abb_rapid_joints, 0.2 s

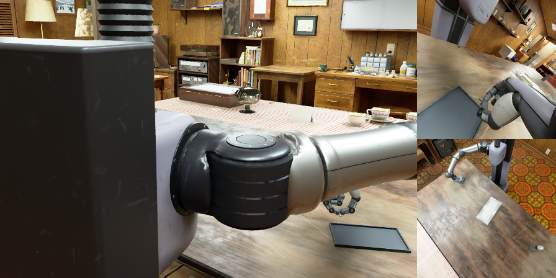R joints 93 44 71 57 -41 -98 -99, 486 -226 39, -25 -3 -97, -38 92 7, 0, tips 15 34 90, 16 45 91, 5 36 59, -8 34 53. Torso joints 647. Base. Camera -358 -308 438, 87 41 -27, 43 -90 1
MoveAbsJ [92.8,43.7,71.0,56.7,-41.2,-98.2,-98.6], vmax, fine, tool0;
g_MoveTo 0.0;
Set_thumb [14.7,33.6,90.1];
Set_index [15.8,45.0,91.2];
Set_middle [5.3,36.2,59.3];
Set_ring [-7.9,34.1,52.7];
Set_torso [646.9];
Set_base [0.0,0.0,0.0];

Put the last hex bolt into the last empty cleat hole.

MoveAbsJ [96.1,44.6,71.1,58.4,-40.4,-100.3,-96.2], vmax, fine, tool0;
Set_thumb [14.7,34.3,90.1];
Set_index [15.8,44.2,91.2];
Set_middle [5.2,36.1,59.7];
Set_ring [-8.0,34.1,53.0];
